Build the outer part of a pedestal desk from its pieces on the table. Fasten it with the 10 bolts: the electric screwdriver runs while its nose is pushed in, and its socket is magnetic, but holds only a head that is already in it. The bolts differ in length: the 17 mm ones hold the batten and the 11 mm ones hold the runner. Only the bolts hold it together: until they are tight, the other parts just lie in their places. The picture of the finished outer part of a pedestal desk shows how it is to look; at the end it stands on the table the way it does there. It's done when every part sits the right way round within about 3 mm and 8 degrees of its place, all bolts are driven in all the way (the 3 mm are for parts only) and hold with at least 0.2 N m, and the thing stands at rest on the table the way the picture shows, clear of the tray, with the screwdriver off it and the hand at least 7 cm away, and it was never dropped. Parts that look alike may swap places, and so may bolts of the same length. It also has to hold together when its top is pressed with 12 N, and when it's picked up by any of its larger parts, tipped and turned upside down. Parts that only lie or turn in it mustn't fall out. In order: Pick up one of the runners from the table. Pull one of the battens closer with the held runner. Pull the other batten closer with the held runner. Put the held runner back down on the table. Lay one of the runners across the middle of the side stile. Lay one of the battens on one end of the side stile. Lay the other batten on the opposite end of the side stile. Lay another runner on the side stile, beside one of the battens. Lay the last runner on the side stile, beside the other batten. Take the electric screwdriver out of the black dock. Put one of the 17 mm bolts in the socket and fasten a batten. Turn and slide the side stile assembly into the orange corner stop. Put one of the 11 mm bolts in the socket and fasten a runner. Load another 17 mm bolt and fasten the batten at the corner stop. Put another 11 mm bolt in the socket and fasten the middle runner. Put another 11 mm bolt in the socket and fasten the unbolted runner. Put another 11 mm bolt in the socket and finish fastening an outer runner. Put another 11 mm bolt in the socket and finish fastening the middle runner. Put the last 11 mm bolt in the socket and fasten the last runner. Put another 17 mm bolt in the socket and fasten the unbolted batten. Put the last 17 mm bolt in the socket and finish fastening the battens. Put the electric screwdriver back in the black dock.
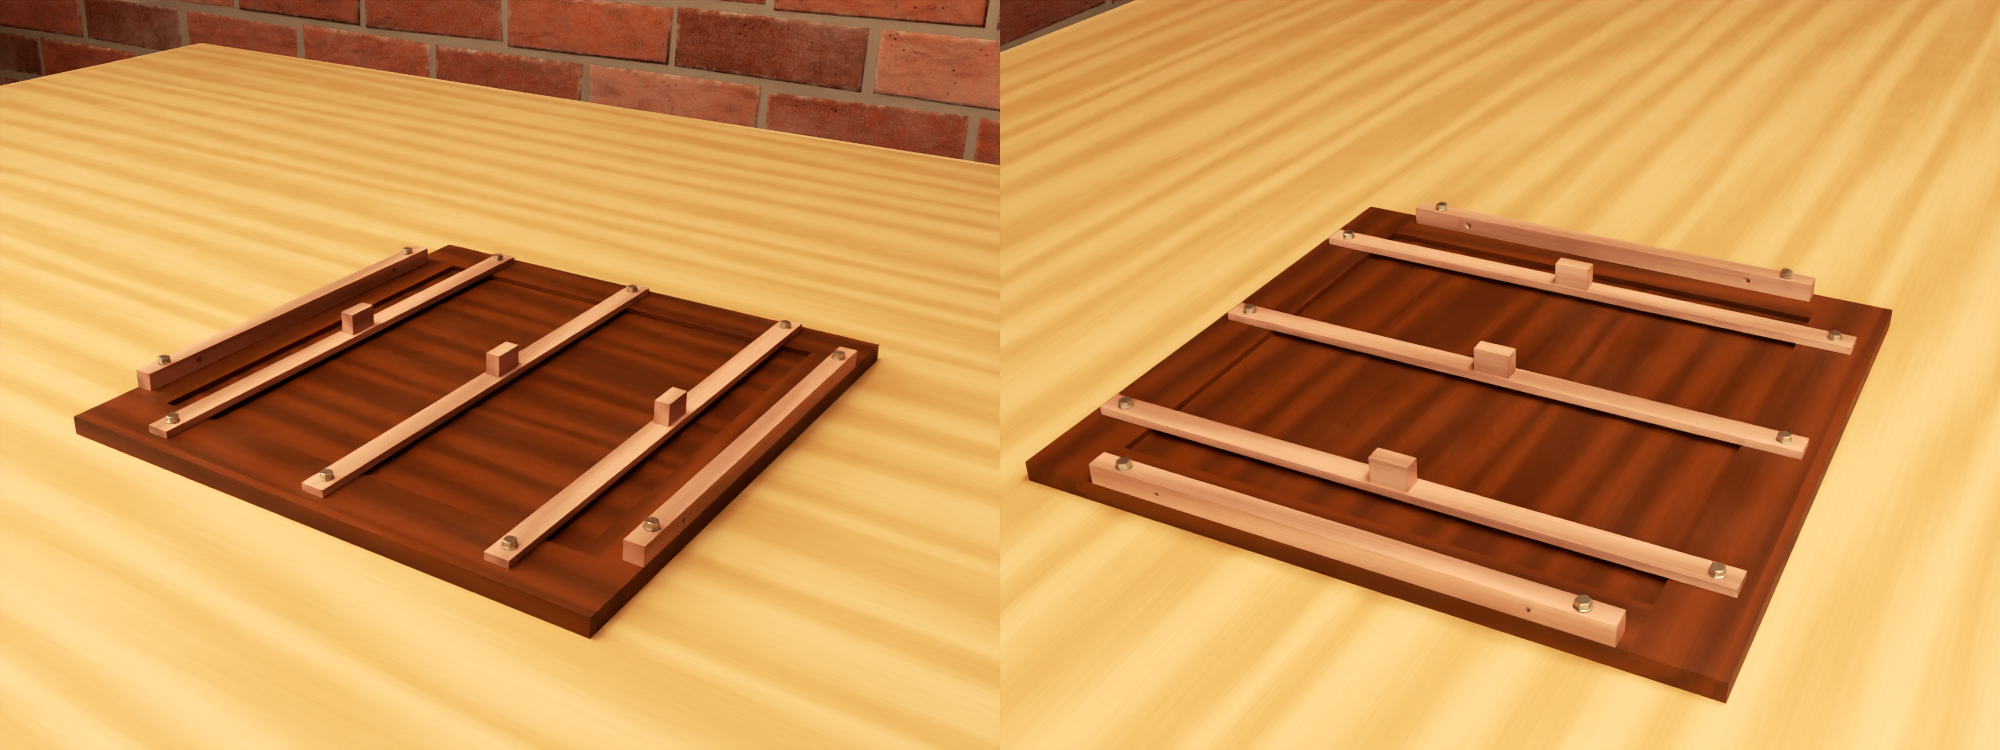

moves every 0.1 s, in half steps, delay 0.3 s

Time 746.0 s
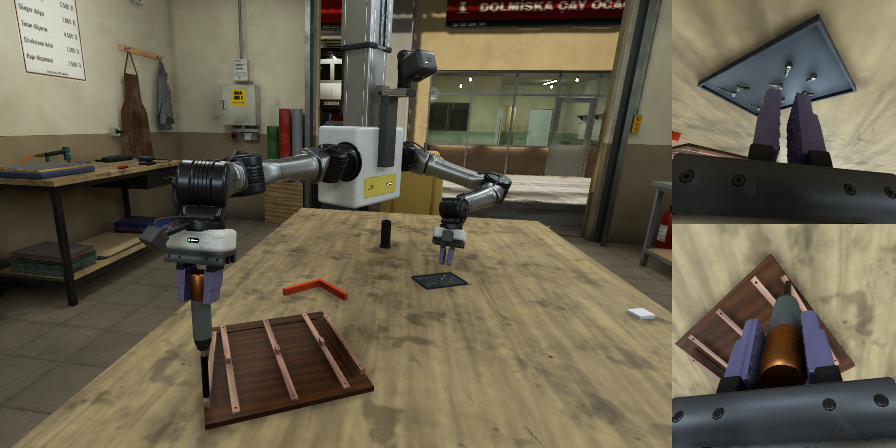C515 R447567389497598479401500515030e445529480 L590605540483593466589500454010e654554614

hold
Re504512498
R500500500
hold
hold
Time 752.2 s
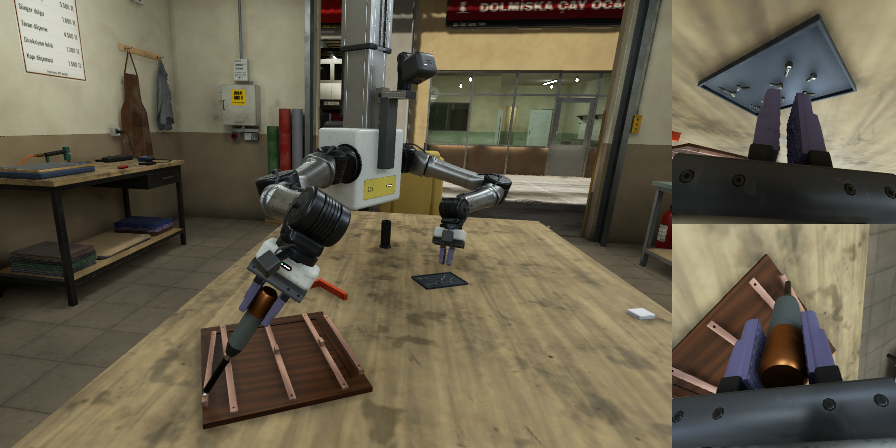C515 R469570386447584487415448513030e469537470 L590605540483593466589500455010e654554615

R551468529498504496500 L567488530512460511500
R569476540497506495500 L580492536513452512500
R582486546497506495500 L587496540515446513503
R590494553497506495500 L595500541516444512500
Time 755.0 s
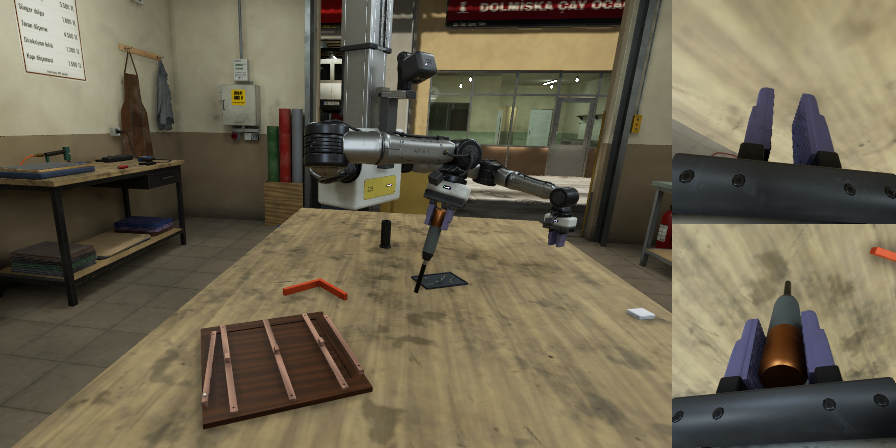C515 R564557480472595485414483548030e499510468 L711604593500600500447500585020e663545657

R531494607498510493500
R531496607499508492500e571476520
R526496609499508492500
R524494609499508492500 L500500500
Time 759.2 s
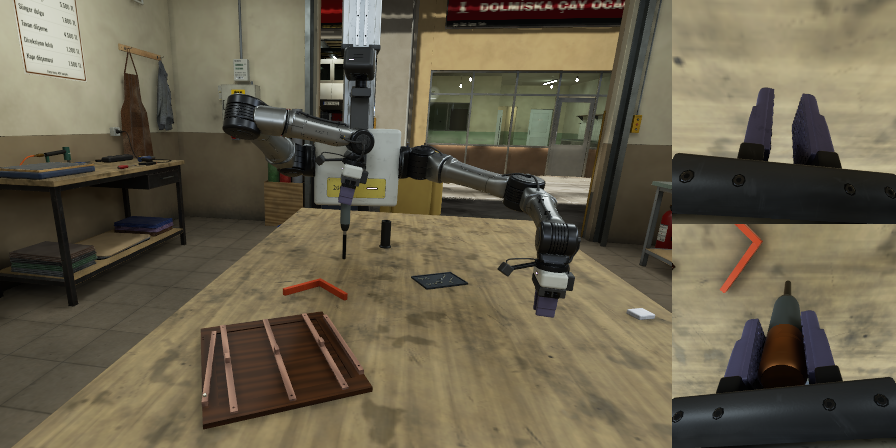C515 R505554532480598501504500600030e433495522 L620604453501600500533500594020e639545529

B500500494
B500500490
B500499479
B500499468
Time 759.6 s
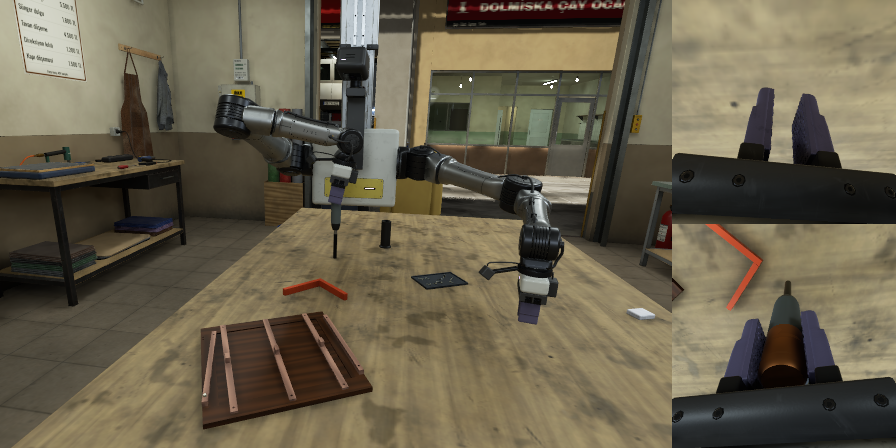C515 R500554533480598502509500600030e429495526 L611604447501600500538500592020e635545524

B500498458
B500498449
B500497441
B500497433
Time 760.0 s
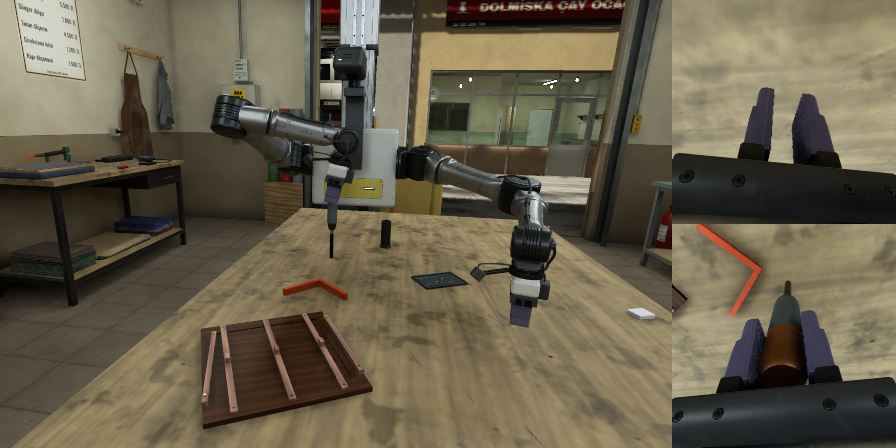C515 R495554535480598503516500599030e422495534 L600604442501600500544500590020e627545515

B500497427
B500497422
B501497419
R500498500 B501497417
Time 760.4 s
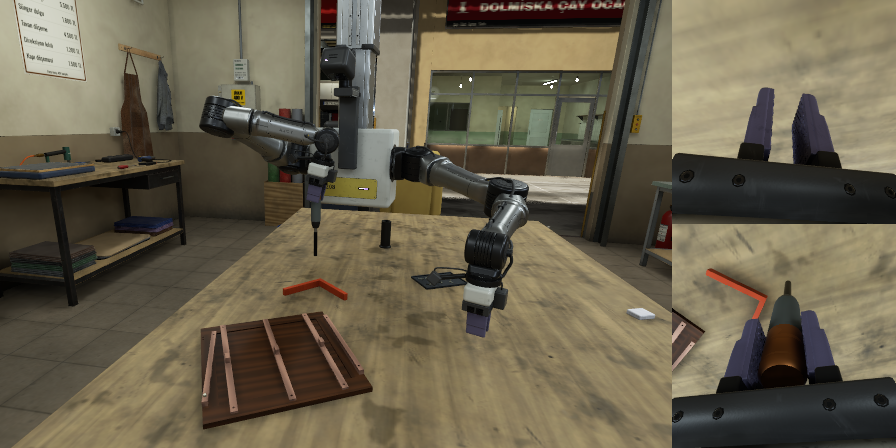C515 R481554540481598507533500594030e408495553 L567604430501600500559500581020e606545497

B501497416
B501496415
B501497417
B502497420
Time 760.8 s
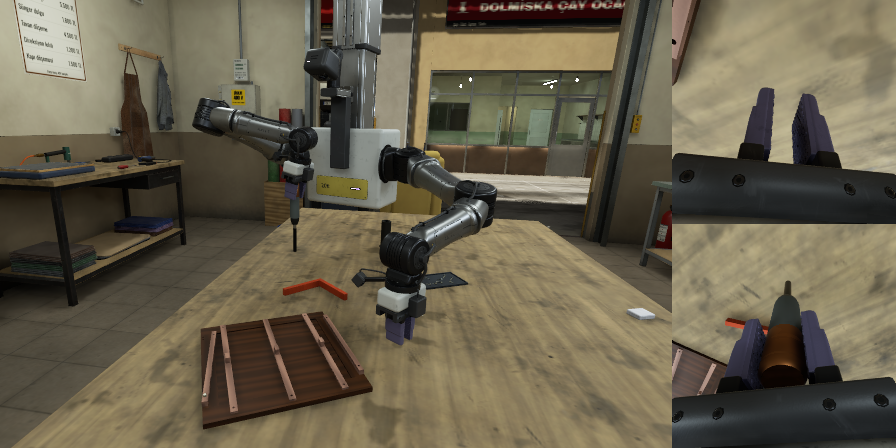C515 R464554551483598511554500584030e396495581 L522603424501600500576500565020e575545479

B502497424
B502497429
B501498437
B501499445
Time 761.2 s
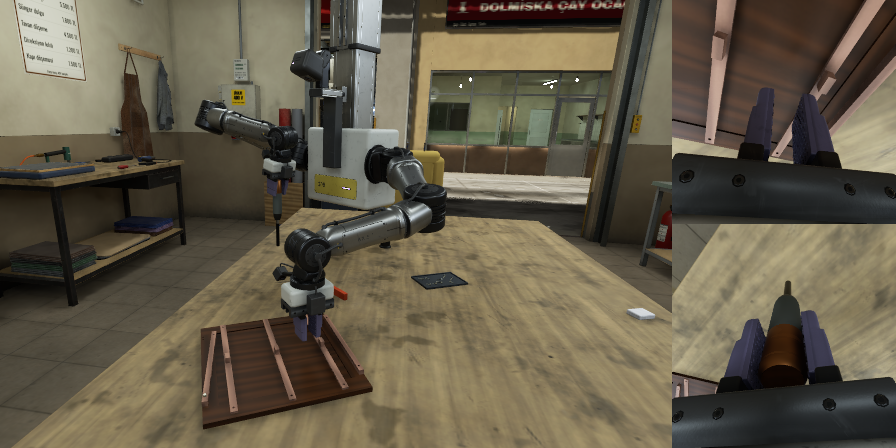C515 R449554566486598515572500569030e391495610 L477604428501600500589500545020e541545470

B501499453
B501499461
B501499471
B501500482
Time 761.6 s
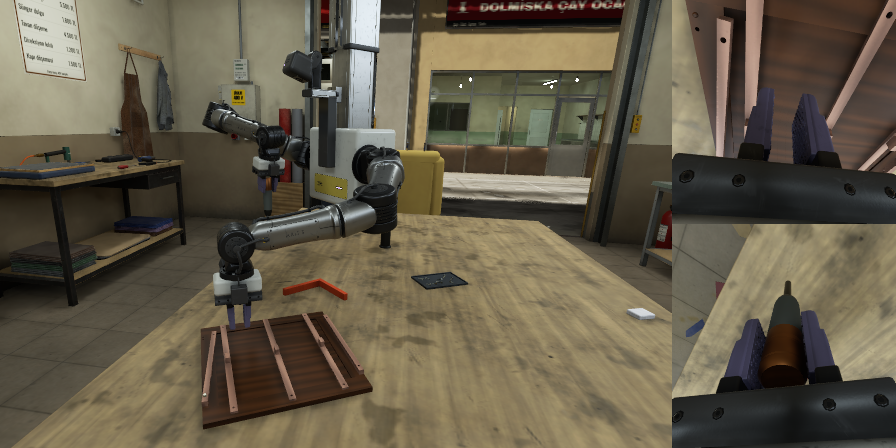C515 R441554578489598517583500556030e391495630 L444604438501600500596500528020e517545467

hold
hold
hold
hold
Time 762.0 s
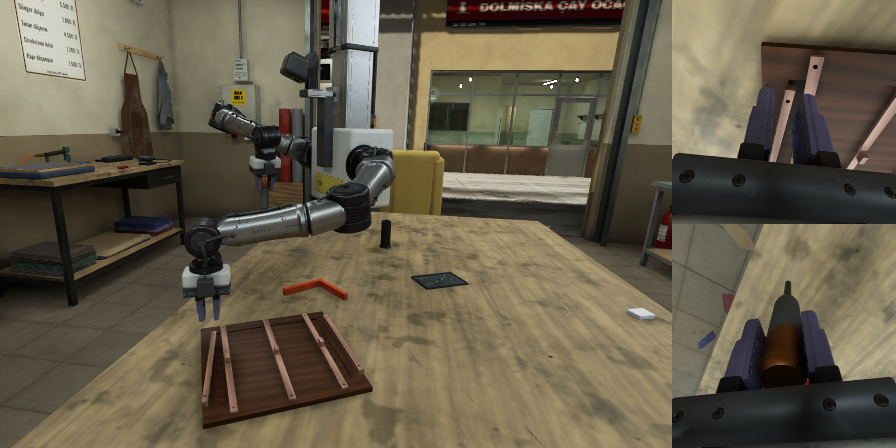C515 R438554584490598518587500549030e392495638 L430604444500600499598500521020e508545467

hold
hold
hold
hold
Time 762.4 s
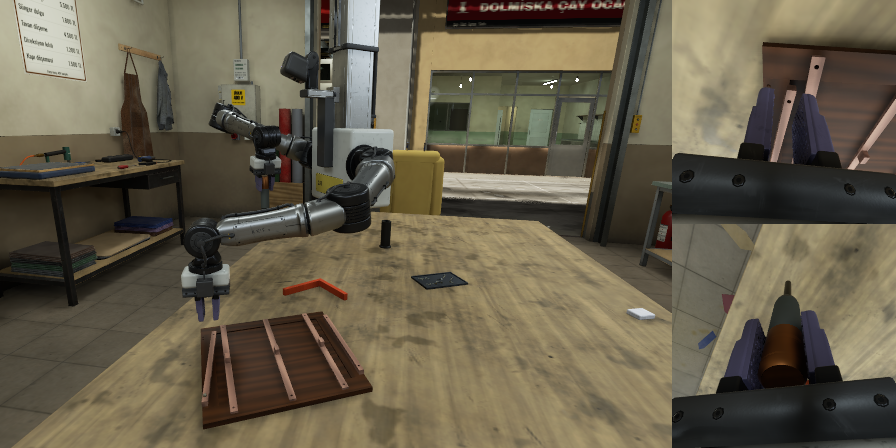C515 R438554584490598518587500549030e392495637 L431604444500600499598500521020e508545467

hold
hold
hold
hold
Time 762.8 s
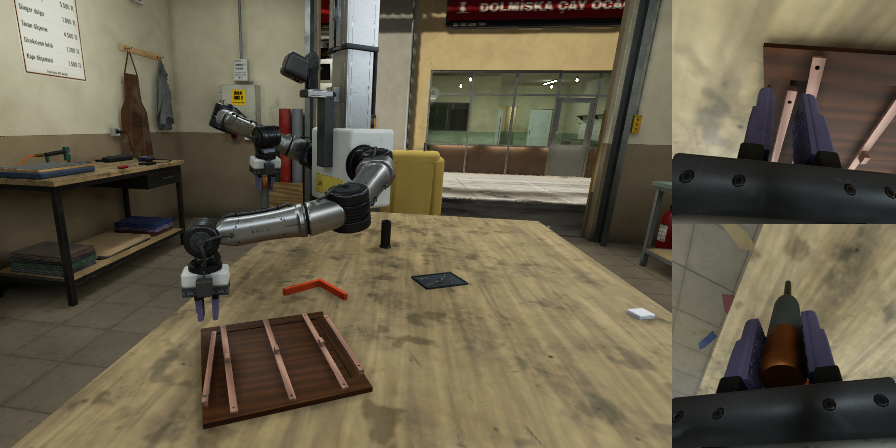C515 R438554584490598518587500549030e392495637 L431604444500600499598500521020e508545467

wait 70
L501500499
L504502493
L506506484
L511512472
L516518464500498500500
L519520461
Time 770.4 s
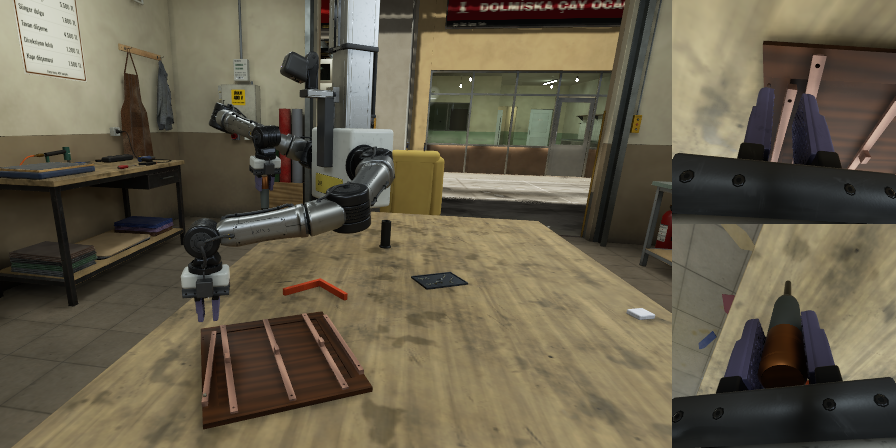C515 R438554584490598518587500549030e392495637 L432604442500600499598500521020e508545467

L518520465500498500500
L514520472
L509518481
L502514491
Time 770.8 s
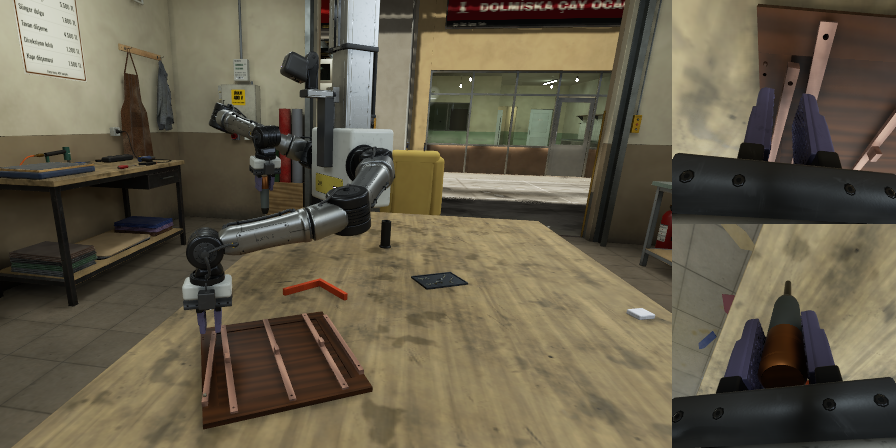C515 R438554584490598518587500549030e392495637 L435608435500600500597500522020e508547468

L500510497
hold
hold
hold
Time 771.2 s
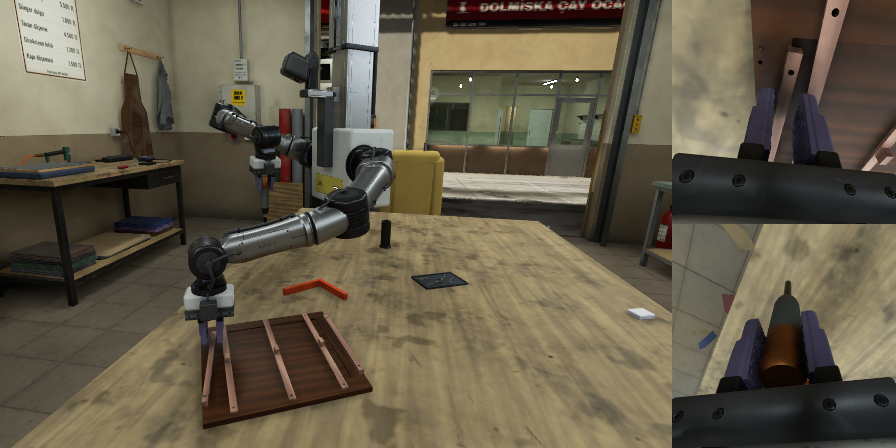C515 R438554584490598518587500549030e392495637 L436611432500600500597500523020e507548468

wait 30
L500504500
L500506500
L499510501
L497508500
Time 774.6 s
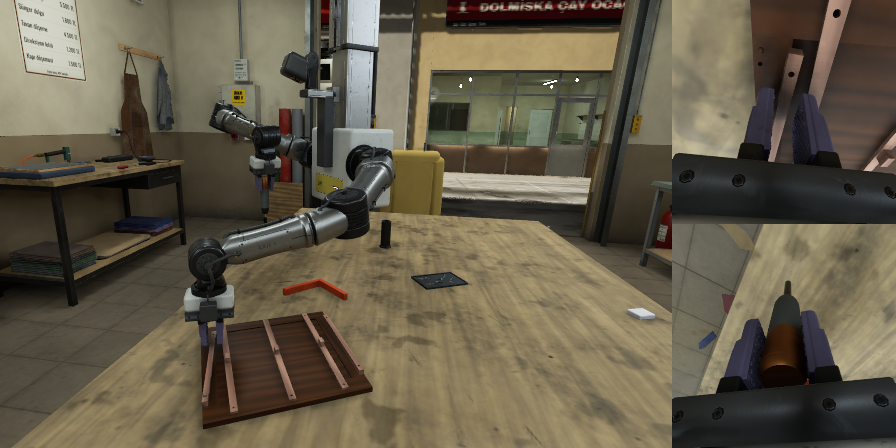C515 R438554584490598518587500549030e392495637 L436611432500600499597500523020e507548468

hold
hold
L500500500
hold
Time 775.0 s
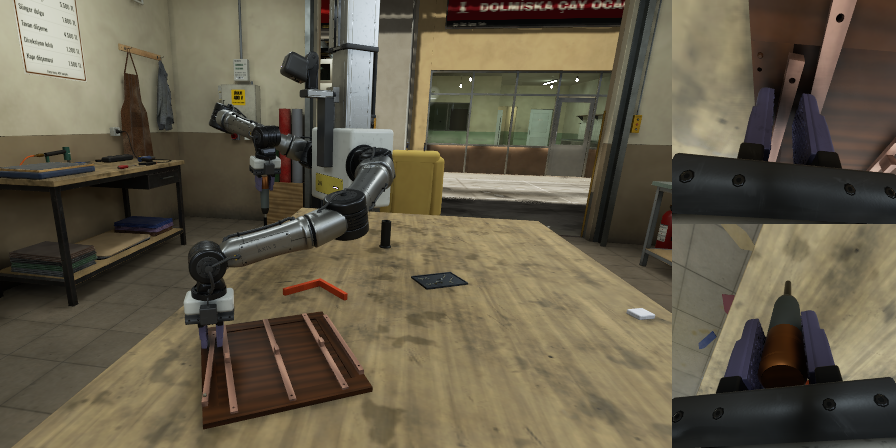C515 R438554584490598518587500549030e392495637 L436613432500600499597500523020e507549469

hold
L500500500500500500497
hold
hold
L500500500500500500509
L500500500500500500497
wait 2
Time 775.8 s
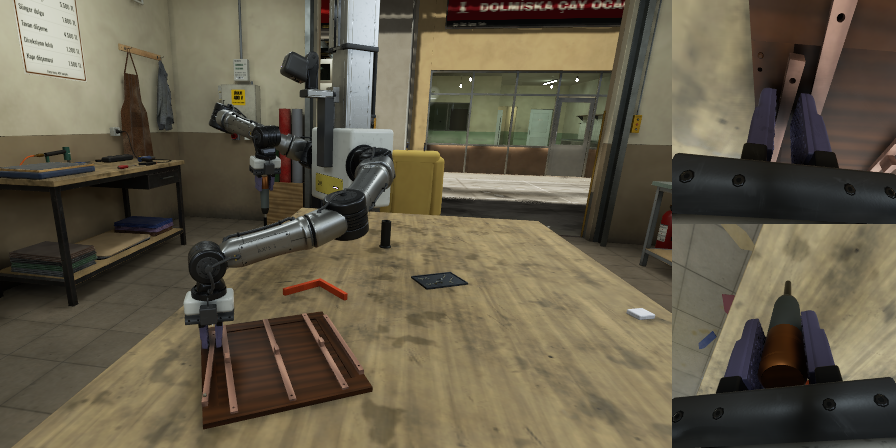C515 R438554584490598518587500549030e392495637 L436613432500600499597500523017e507549469

L500500500500500500509
L500500500500500500497
hold
hold
hold
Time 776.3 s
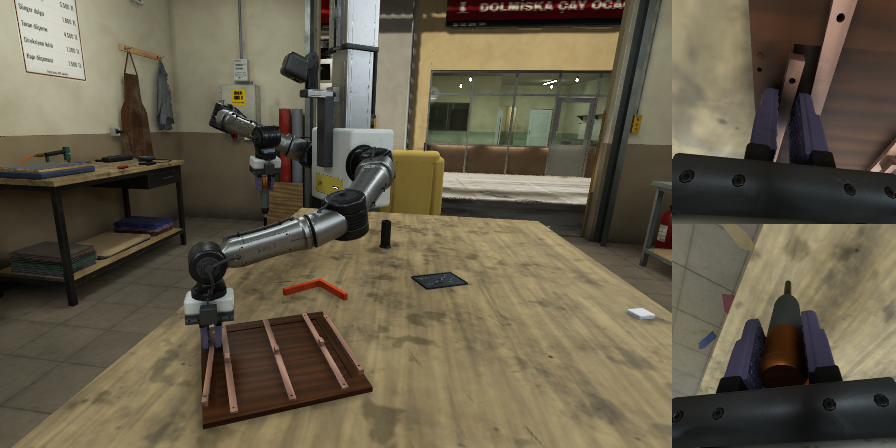C515 R438554584490598518587500549030e392495637 L436613432500600499597500523016e507549469

hold
L500500500500500500497
hold
hold
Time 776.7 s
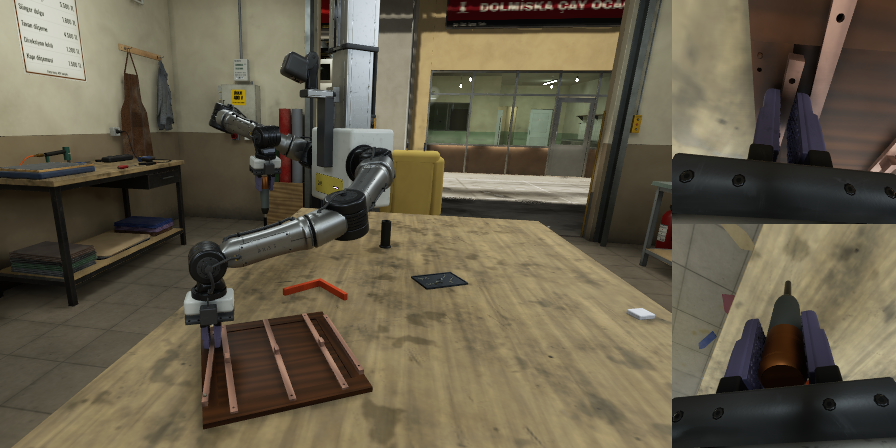C515 R438554584490598518587500549030e392495637 L436613432500600499597500523010e507549469

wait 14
L500498500
L500496500501498501500
L499494501
L497494500503500500500
L499496499503500500500
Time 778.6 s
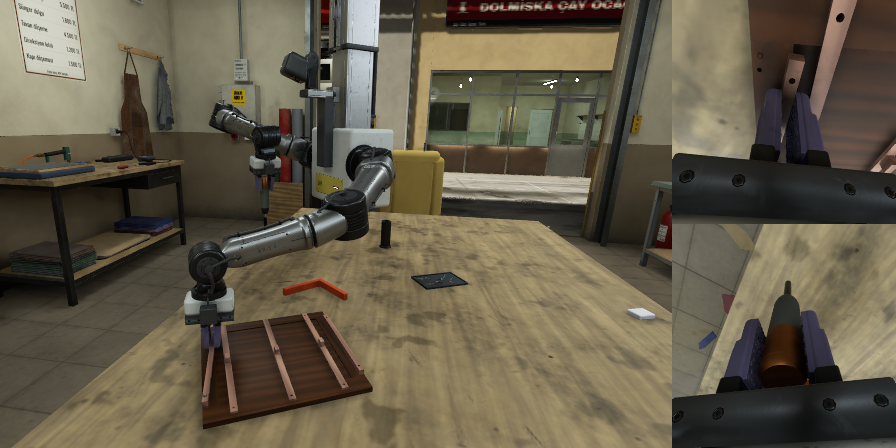C515 R438554584490598518587500549030e392495637 L436613432500600500597500522009e507549469

L499496499
hold
hold
hold
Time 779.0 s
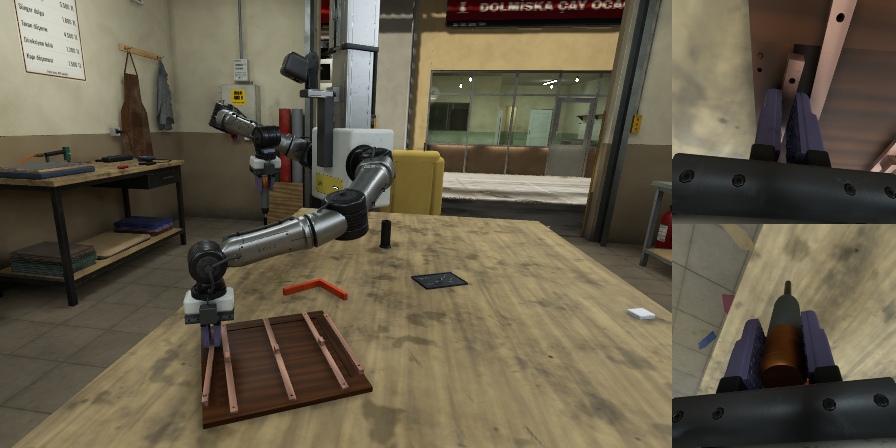C515 R438554584490598518587500549030e392495637 L436612432500600501597500522009e507549469

hold
hold
hold
hold
